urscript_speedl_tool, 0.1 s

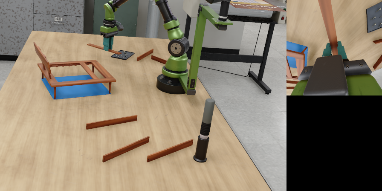R -130 644 2073, 0 100 0, 55 0 84, 23. Camera 748, 4 40 92, 100 -10 0

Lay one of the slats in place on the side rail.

speedl(in_tool([-0.123, -0.193, -0.069, -0.05, -0.01, 0.35]), a=5)
rq_move(255)
